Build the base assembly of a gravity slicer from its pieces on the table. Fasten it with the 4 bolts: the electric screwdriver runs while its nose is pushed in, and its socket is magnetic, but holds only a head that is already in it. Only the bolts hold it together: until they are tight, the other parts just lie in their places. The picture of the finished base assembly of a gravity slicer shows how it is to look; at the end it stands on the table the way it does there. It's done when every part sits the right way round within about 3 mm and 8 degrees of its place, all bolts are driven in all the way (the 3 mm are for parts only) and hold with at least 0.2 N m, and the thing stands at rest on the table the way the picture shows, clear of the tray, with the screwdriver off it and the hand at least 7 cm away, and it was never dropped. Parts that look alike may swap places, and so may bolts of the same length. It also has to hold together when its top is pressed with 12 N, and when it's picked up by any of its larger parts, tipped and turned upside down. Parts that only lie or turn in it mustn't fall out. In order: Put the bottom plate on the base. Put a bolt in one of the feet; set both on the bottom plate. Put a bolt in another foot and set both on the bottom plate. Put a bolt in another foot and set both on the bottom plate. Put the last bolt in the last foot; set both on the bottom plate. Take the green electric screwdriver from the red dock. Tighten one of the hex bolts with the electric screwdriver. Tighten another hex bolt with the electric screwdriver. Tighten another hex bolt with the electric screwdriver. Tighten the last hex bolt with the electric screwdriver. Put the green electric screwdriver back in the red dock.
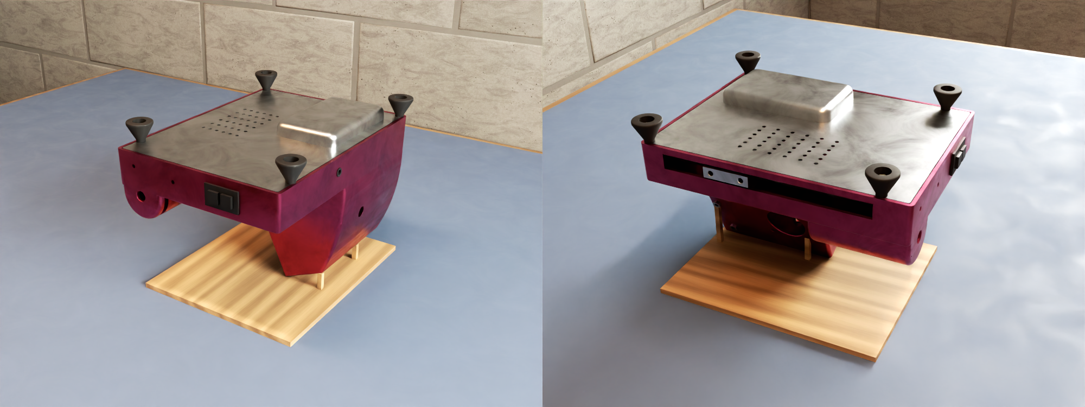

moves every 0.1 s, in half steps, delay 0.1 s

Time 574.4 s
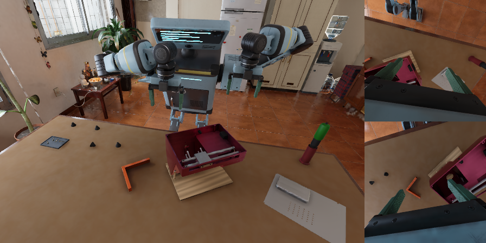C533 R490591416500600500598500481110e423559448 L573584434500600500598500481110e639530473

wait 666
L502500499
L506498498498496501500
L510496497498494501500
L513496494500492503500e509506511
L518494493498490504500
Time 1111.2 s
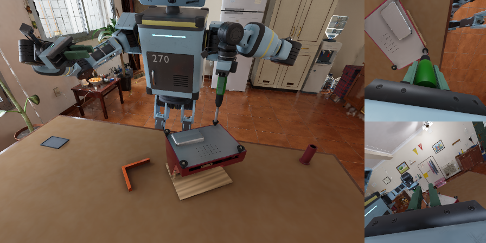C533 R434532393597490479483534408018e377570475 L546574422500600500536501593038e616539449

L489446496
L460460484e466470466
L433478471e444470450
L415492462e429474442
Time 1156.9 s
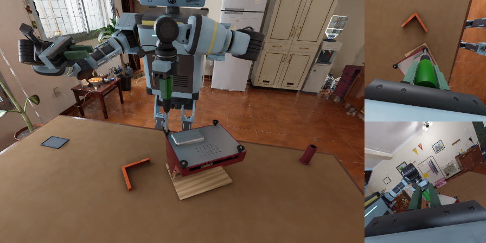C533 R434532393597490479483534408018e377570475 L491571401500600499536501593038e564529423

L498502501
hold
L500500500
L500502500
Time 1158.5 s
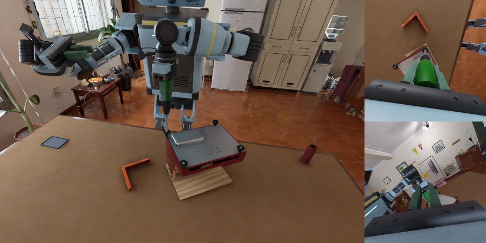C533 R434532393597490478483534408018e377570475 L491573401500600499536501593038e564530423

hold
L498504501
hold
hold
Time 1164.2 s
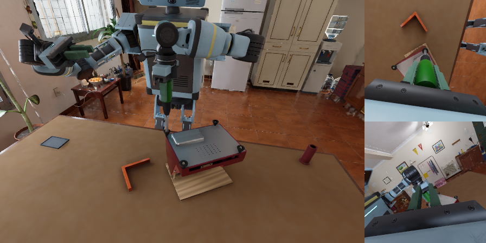C533 R434532393597490479483534408018e377570475 L491574401500600499536501593038e565531423

L500508500
hold
hold
hold
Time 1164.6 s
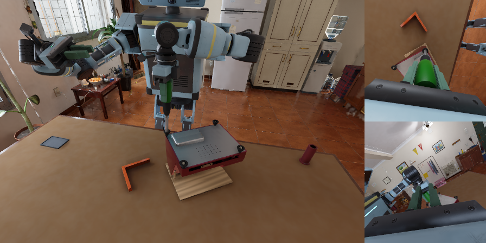C533 R434532393597490479483534407018e377570475 L491575401499600499536501593038e565531423

L500508500
hold
L500508500
L500508500
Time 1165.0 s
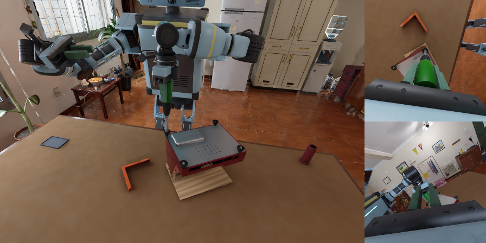C533 R434532393597490479483534407018e377570475 L491575401499600499536501593038e565531423

hold
L500508500
hold
hold
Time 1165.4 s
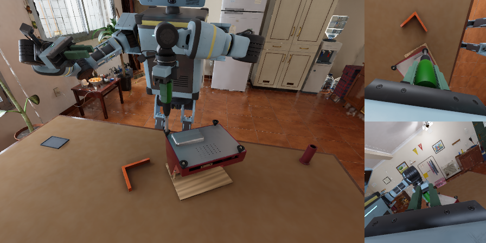C533 R434532393597490479483534407018e377570475 L491575401500600499536501593038e565532423

hold
hold
L500508500
hold
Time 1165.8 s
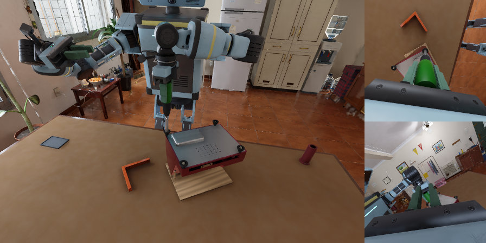C533 R434532393597490479483534407018e377570475 L491575401500600499536501593038e565532423

L498508501
L498508501
hold
L500510500
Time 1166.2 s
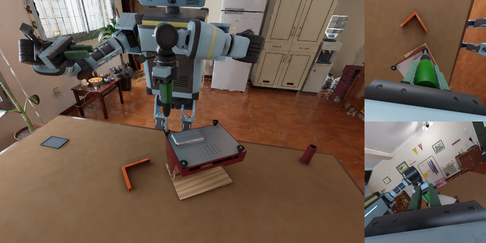C533 R434532393597490479483534407018e377570475 L491575401500600499536501593038e565532423

hold
hold
hold
hold
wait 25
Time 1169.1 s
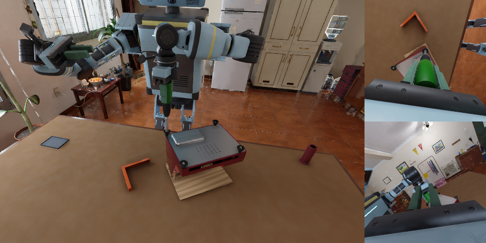C533 R434532393597490479483534407018e377570475 L491576401500600499536501593038e565532423

hold
hold
hold
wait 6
L500498500
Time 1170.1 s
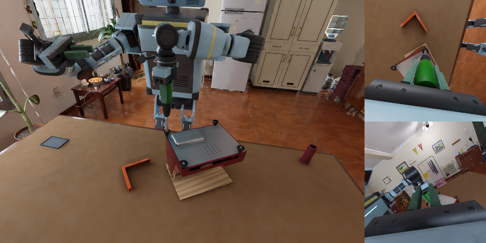C533 R434532393597490479483534407018e377570475 L491576401500600499536501593038e565532423

L500482500
L500466497
L503446495
L513450473
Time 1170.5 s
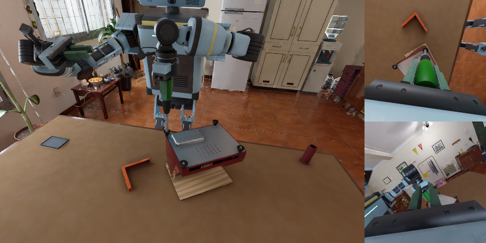C533 R434532393597490479483534407018e377570475 L491569400500600500536501593038e564528423

L529472438
L538488415
L539494408
L541496407
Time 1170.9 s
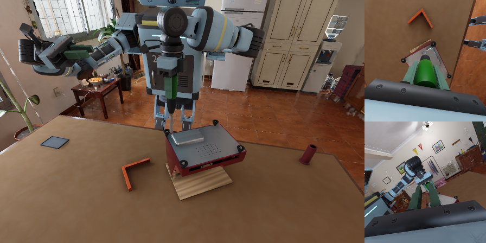C533 R434532393597490478483534408018e377570475 L498565384499600500536500593038e563527423

L542496408
L541498412
L536500416
L530506424
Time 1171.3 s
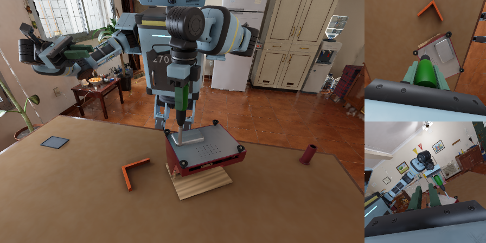C533 R434532393597490478483534407018e377570475 L507565365499600500536500593038e555526423

L523514438
L516520454
L507522478
L500518494
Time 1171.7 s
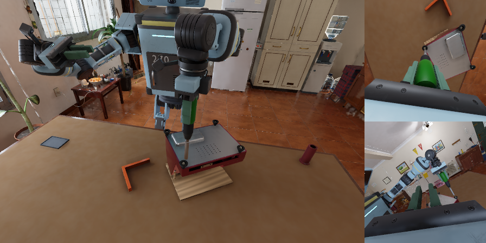C533 R434532393597490478483534408018e377570475 L510569356499600500536500593038e545527423

hold
hold
hold
L498498501
hold
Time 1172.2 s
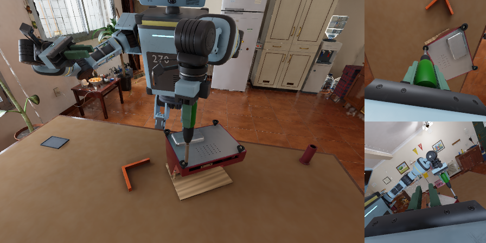C533 R434532393597490479483534407018e377570475 L510570355500600500536501593038e545528423

hold
hold
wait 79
L496500501
L491502502
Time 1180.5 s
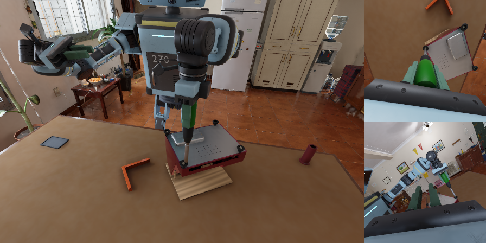C533 R434532393597490479483534408018e377570475 L510570355500600500536501593038e545528423

L490502503
L493502504
L496504501
hold
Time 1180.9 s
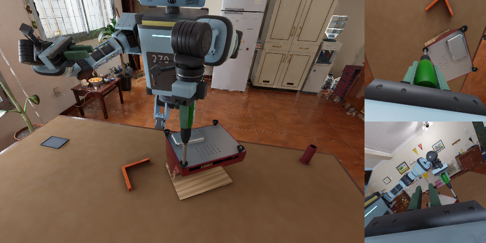C533 R434532393597490479483534408018e377570475 L508571356500600500536501593038e545528423

L500502500
L500502503
L500502503
L500502500
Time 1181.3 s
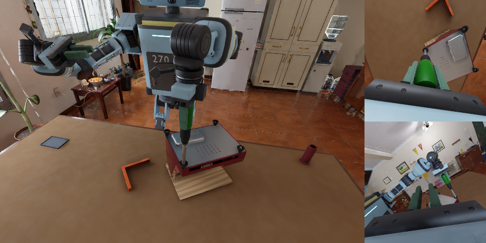C533 R434532393597490479483534408018e377570475 L508572356500600500536501593038e545529423

hold
L501502502
L503502503
L503504503
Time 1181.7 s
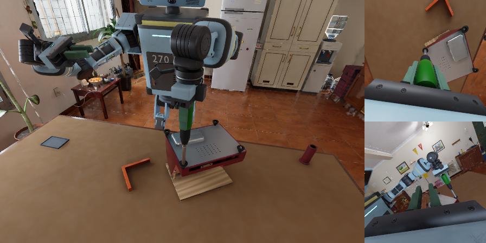C533 R434532393597490478483534408018e377570475 L508572356499600499536501593038e546529423

hold
L501506502
L501506502
L501508502
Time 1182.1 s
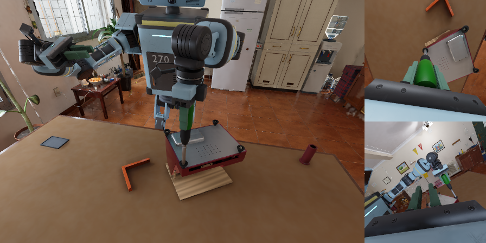C533 R434532393597490478483534408018e377570475 L508573356499600499536502593038e547529423

hold
L503508500
L503508500
hold
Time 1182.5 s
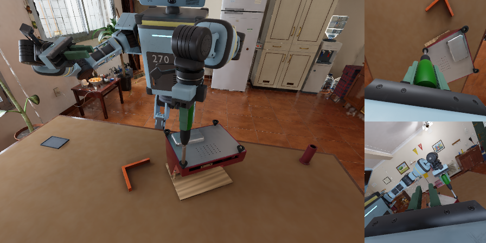C533 R434532393597490479483534408018e377570475 L508573356499600499536501593038e547530423

hold
L500504500
hold
hold
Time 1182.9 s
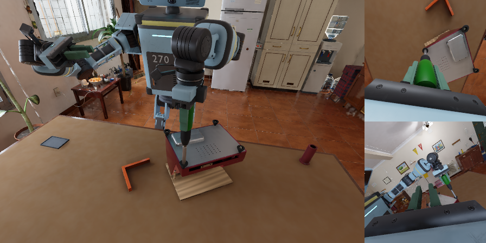C533 R434532393597490479483534407018e377570475 L508573356499600499536501593038e547530423

hold
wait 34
L499508498
L499510498
hold
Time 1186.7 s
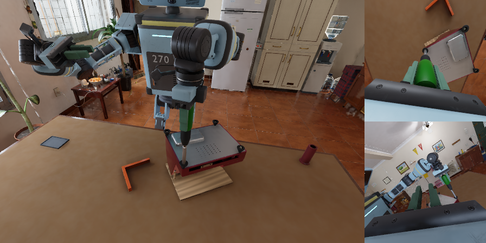C533 R434532393597490479483534407018e377570475 L508574356499600499536501593038e546530423

hold
L500508500
hold
L500508500
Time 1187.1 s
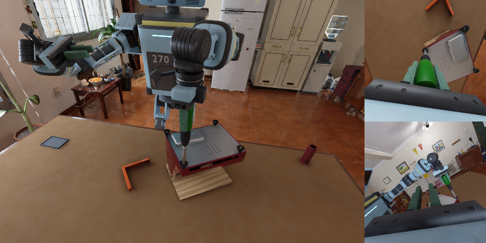C533 R434532393597490479483534408018e377570475 L508574356499600499536501593038e547530423

hold
L500508500
hold
L499510498
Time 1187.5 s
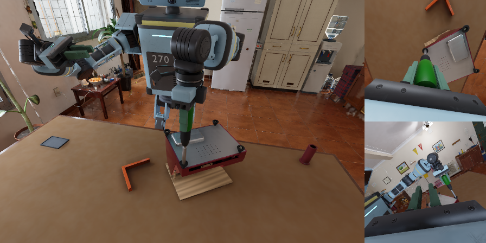C533 R434532393597490479483534408018e377570475 L508574356500600499536501593038e547530423

hold
hold
hold
hold
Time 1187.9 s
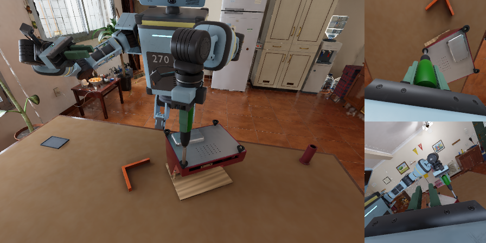C533 R434532393597490479483534407018e377570475 L508574356500600499536501593038e546530423

L500508500
hold
hold
L500508500
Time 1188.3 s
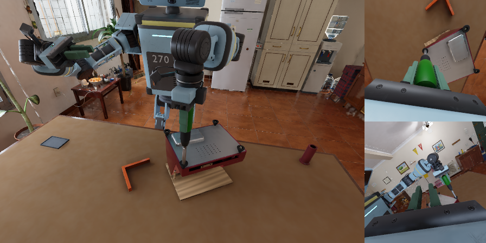C533 R434532393597490479483534407018e377570475 L508575356500600499536501593038e547530423

hold
L502510499
hold
hold
